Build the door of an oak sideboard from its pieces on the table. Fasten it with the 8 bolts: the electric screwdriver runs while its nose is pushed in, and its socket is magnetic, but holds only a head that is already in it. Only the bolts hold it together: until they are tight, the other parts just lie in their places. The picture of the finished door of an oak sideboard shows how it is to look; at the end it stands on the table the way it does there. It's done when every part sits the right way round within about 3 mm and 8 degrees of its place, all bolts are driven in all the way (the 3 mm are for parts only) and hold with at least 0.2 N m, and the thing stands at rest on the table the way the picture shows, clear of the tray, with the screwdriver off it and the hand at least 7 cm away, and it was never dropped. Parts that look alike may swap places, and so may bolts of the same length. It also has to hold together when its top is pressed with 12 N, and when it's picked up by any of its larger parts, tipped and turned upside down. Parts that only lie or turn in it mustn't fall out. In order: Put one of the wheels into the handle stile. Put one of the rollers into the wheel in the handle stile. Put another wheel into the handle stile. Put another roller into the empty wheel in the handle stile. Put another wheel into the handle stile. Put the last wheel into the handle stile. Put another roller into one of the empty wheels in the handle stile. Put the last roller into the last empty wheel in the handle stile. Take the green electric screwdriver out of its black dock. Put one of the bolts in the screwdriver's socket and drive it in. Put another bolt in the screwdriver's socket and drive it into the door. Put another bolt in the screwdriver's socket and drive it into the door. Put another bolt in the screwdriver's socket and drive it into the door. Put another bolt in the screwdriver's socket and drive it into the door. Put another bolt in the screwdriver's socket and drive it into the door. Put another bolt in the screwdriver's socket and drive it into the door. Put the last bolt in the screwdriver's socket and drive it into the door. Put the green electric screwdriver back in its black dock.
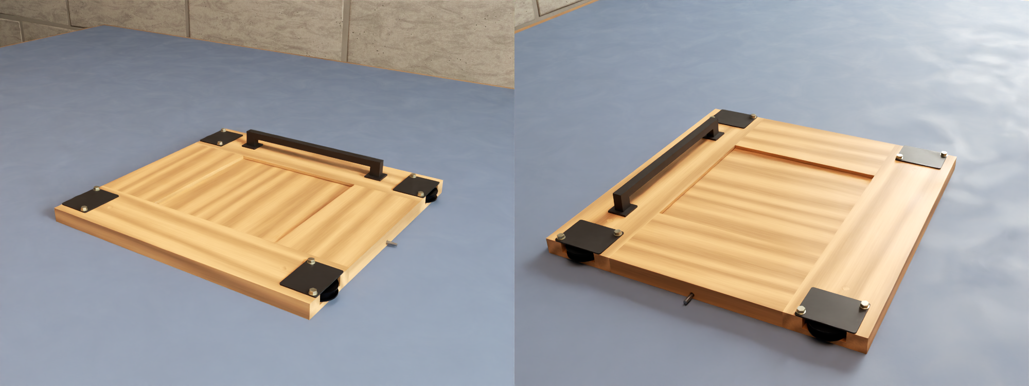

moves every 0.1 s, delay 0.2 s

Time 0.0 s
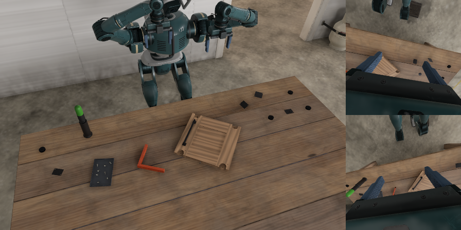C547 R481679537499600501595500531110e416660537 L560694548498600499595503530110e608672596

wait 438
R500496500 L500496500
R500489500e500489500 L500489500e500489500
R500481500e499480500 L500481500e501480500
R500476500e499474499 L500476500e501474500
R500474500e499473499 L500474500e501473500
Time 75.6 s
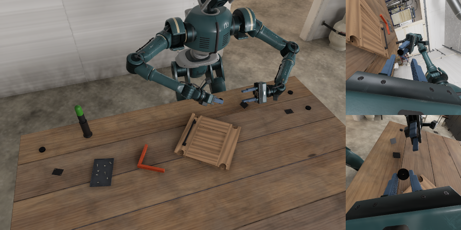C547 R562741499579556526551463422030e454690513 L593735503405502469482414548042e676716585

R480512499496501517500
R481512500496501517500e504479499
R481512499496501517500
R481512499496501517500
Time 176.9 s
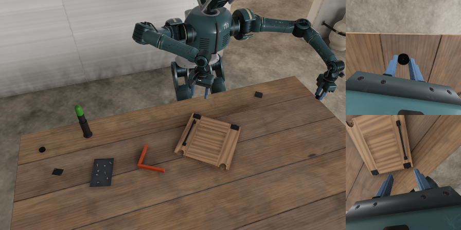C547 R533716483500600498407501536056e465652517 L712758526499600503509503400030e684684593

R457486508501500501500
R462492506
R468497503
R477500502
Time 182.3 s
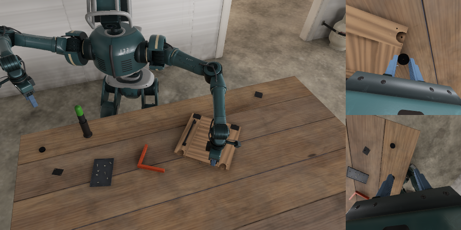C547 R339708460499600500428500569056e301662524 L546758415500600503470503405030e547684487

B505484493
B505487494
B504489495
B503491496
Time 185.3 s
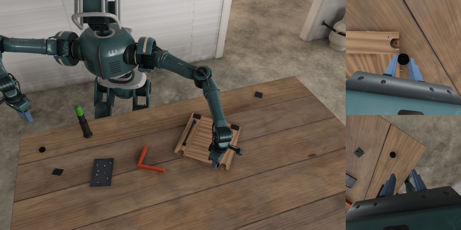C547 R332732449500600500411500545042e290666512 L554762415501600503440503420030e535688484

R508543484500485500500e510510476 L505503501500502500500
R508542486499485500500
R506538489499487500500 L500500500
R504533491499489500500
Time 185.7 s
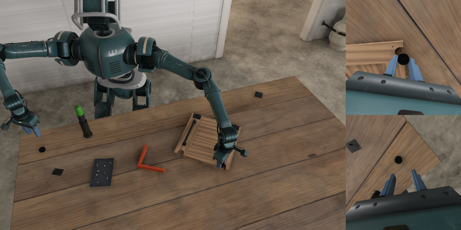C547 R335751443500600500403500523042e294672501 L558763415501600503436503423030e535689483

R503523493499492500500
R502515495500495500500
R501507498
hold
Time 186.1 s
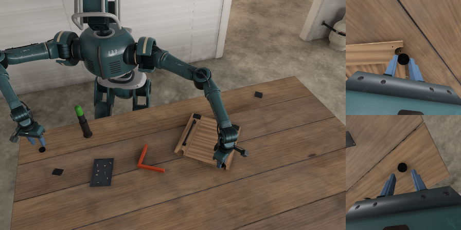C547 R337761440500600500401500511042e297676497 L558763415501600503436503423030e535689483

hold
hold
hold
hold
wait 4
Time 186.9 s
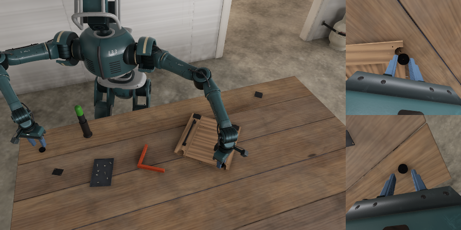C547 R337762440500600500401500510042e297677496 L558763415501600503436503423030e535689483

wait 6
L500500499
L501502498
L501505496
L502507494
L503508494
L503508496
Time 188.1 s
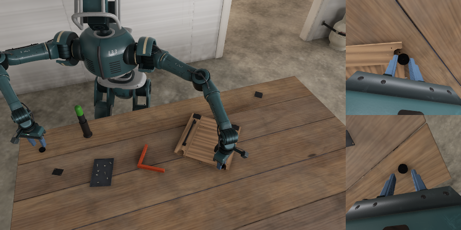C547 R337762440500600500401500510042e297677496 L558765414501600503436503423030e534690482

L502507498
L501505501
L501504503
L502503505
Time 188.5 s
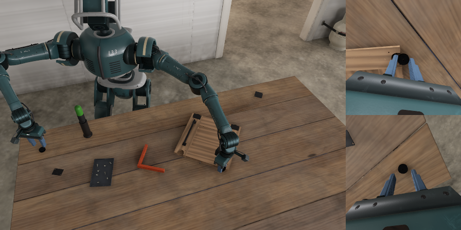C547 R337762440500600500401500510042e297677496 L559768413501600503436503423030e531693478

L503502506
L503501506
L502500505
L501500503
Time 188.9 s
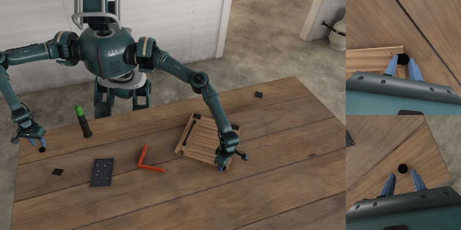C547 R337762440500600500401500510042e297677496 L560769415501600503436503423030e532693480

L501500502
hold
hold
hold
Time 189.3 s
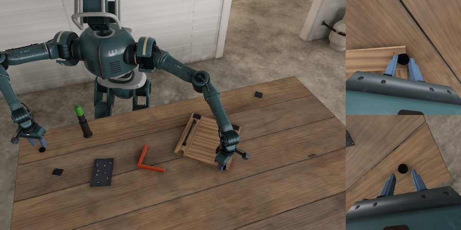C547 R337762440500600500401500510042e297677496 L561769416501600502436503423030e534693482

hold
hold
L500500500500500500514
L500500500500500500508
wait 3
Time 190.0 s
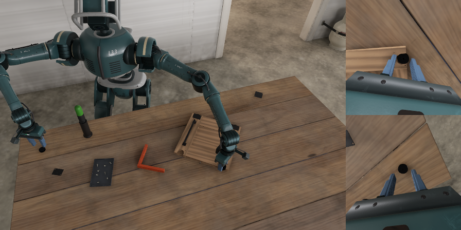C547 R337762440500600500401500510042e297677496 L561769416501600503436503423038e534693482

hold
L500498500
L499494500
L499488500
L501480500
L501478500
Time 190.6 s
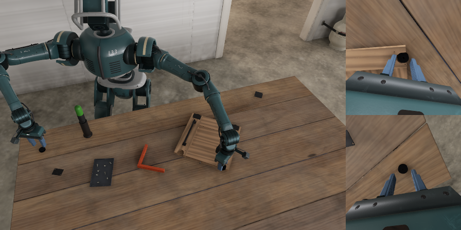C547 R337762440500600500401500510042e297677496 L560768416501600503436503423038e534692482

L500483500
L499489499
hold
L500499500
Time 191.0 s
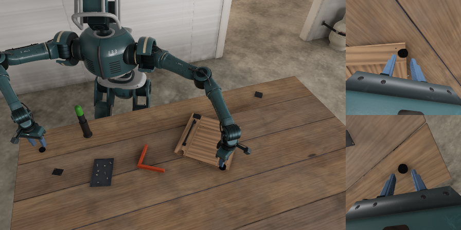C547 R337762440500600500401500510042e297677496 L560759416501600502437503423038e535688484

hold
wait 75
R500503499
R500507499
R500513500e498511499
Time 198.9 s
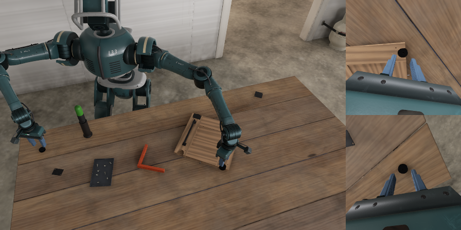C547 R337762440500600500401500510042e297677496 L560759416501600503436503423038e535688484

R499517500
R499516500
R501512499
R501507499
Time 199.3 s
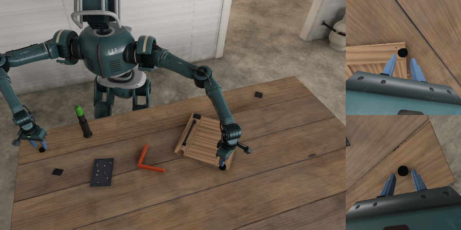C547 R337767439500600500401500510042e297680495 L560759416501600503436503423038e535687484

R500504500
R500502500
hold
hold
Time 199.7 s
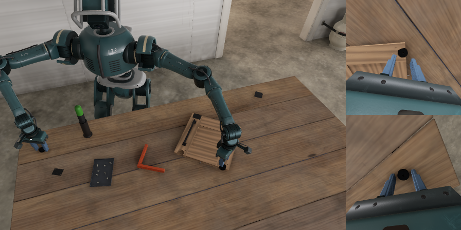C547 R337771439500600500401500510042e298682494 L560759416501600503436503423038e535687484

R500500500500500500485
hold
hold
hold
hold
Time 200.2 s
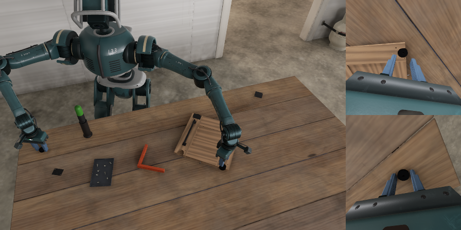C547 R337771439500600500401500510032e298682494 L560759416501600503436503423038e535687484

hold
R500500500500500500496
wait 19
R500499500 L499499500500500501504
R500496500 L495496500500501502500
R500493499500499499500 L490492501501501504500
R501488495499499497500 L480487502501501508500
R504483489499498494500 L470484503501501512500
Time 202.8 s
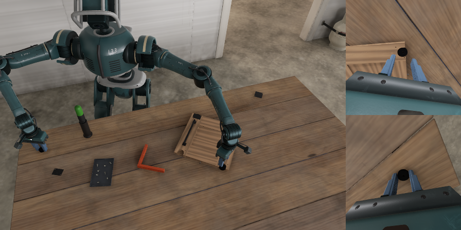C547 R337770439500600500401500510030e298682494 L560758416500600503436502423042e535687484

R509479484498496490500 L461483506502501515500
R515478481498494488500 L454484507502502517500
R520480480497493486500 L451487508502502518500
R525481480496493484500 L450489508502501518500
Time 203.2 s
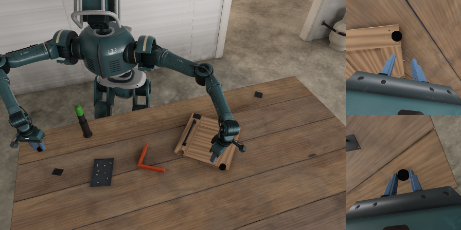C547 R339763435509600498401509506030e297681495 L547751418483598505435493424042e537685487

R529484484496493483500 L450490509502501518500
R532485487495493483500 L449490509502502518500
R532486491495494484500 L449491508501502518500
R533485493495494484500 L448492508501501518500
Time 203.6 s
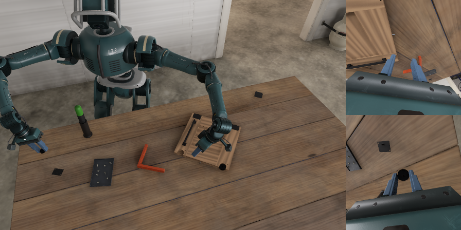C547 R349754427532595496405532495030e298683493 L525746421458591508437478425042e540686491

R535487495494494484500 L449492508502501518500e502501503
R536488496493494484500 L450492508501501518500
R537487497493494483500 L450492508501501518500
R537487497493494483500 L451492508501501518500
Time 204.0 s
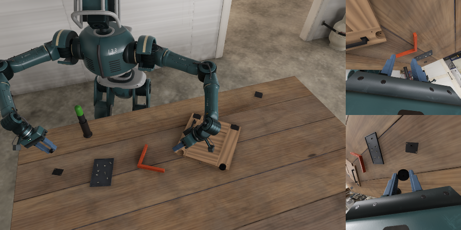C547 R364748424555583493417553483030e299688492 L503741425436576511443463426042e541687493

R538488498493495483500 L450493506501501518500
R538489500492495484500 L448494505501501518500
R537490502492496484500 L446494506500501517500
R536490503492496484500e506519498 L447494507500500517500e494506491
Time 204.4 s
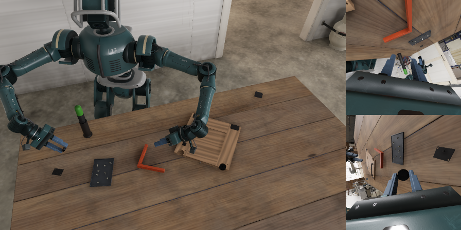C547 R380742423575566490435569469030e301695491 L481737428419557513454450427042e541689493

R536491504491496484500 L449495507501500517500
R536492505491497484500 L451497506501500517500
R537493508491497484500 L452499506500500517500
R536493510491498484500 L453499506500500516500
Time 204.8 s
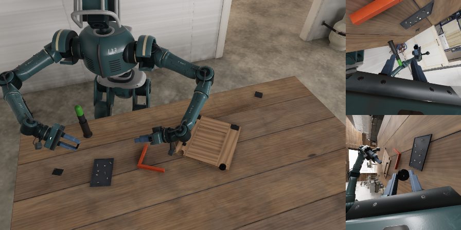C547 R396738424589545488455578456030e304703490 L457734431407534514467441427042e538693488

R536492512491498484500 L458499506500500514500
R534493513491499484500 L466499505500500512500
R530495513492499486500 L477500503500500508500
R524497513493499488500 L486500502500500505500
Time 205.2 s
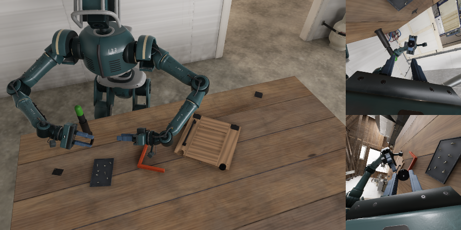C547 R412735428597520488476579444030e310717490 L437733434402510515482435426042e532701482

R516498510495500492500 L494500501
R510498507497500495500
L500500500
R501500501500500499500
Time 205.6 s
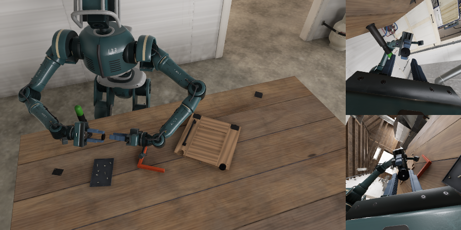C547 R422734434599502487490576436030e316729493 L430733435401502515488434426042e529705480

hold
hold
hold
hold
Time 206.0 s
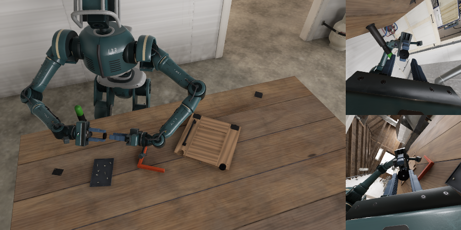C547 R423733435599499487492576435030e317731494 L430733435401502515488434426042e529705480

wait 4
L498500500
L496500500
L492500500
L487500500e495500493
L486500500
L488500500
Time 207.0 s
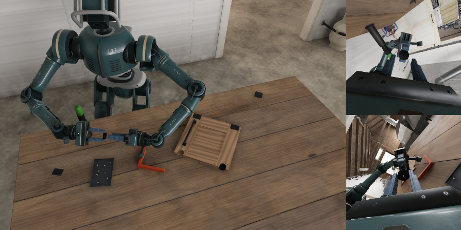C547 R423733435599499487492575435030e317730494 L428733435401502515488433426042e529705479

L491500501
L494500501
L497500500
hold
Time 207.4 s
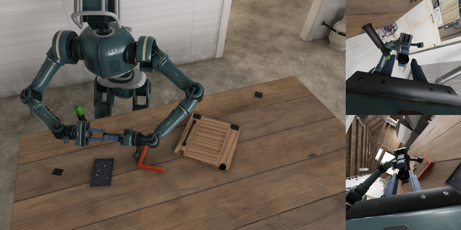C547 R423733435599499487492576435030e317731494 L423733435401502515488434426042e526706477

hold
L500500500500500500485
hold
hold
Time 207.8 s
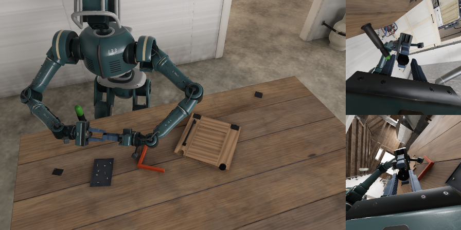C547 R423733435599499487492575435030e317731494 L422733435401502515488434426042e526706476

hold
hold
L500500500500500500496
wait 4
R500500501500500500515
R500500501500500500512
R500500500
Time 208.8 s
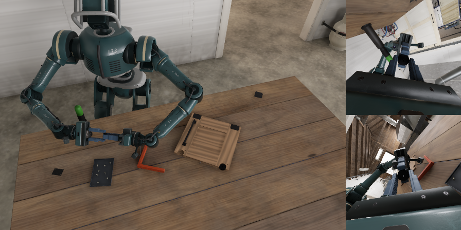C547 R423733435599499487492576435030e317731494 L422733435401502515487434426030e526706476

hold
R499500500
R496500501
R490501502
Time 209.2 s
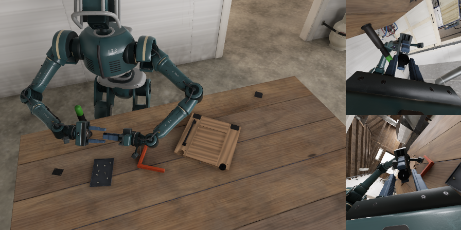C547 R423733435599499487492576435045e316731494 L422733435401502515488434426030e526706476

R483502501e490495506
R480502501
R483500501
R488499501 L500500500
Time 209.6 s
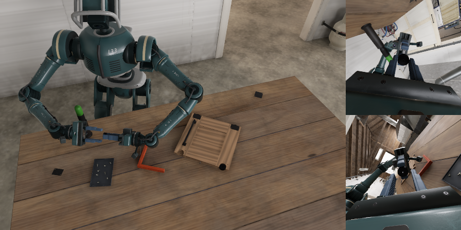C547 R418734435599499487492575435042e314730496 L422733435401502515488434426030e526706476

R494499500
hold
hold
hold
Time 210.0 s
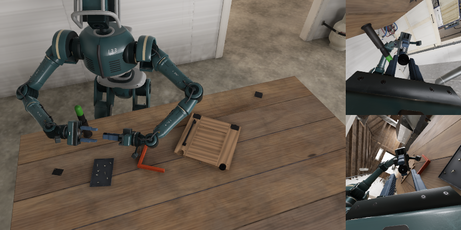C547 R413734436599499487492576435042e311729498 L422733435401502515488434426030e526706476

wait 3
R500500500500500500476
R498500499500500502500 L502499500500500499500
R496499498500500504500 L506497500499500497500
R492499496501500507500 L513495501498500493500
R488499493502500511500 L521495501498500489500
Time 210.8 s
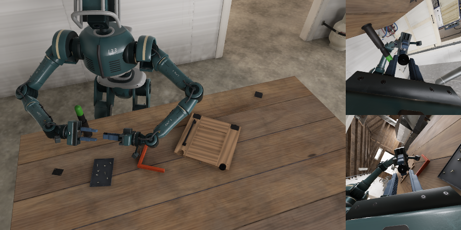C547 R413734435599501487491575435026e310728498 L423733435401503515487434426030e526706476

R483500491502500515500 L528497500497500486500
R479502489502500517500 L535500499496501483500
R478504488502500518500 L539502501496501482500
R477507486502500519500 L540505502496501482500
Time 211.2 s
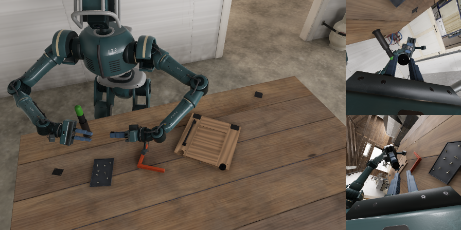C547 R407733432597520487477574437018e306719495 L433732435403522515475434429030e532698481

R477509486503500519500 L540507502496501481500
R477509488503500519500 L539508502496501481500
R478509489502500518500 L537510501496501482500
R478510488502500518500 L536511500496502482500
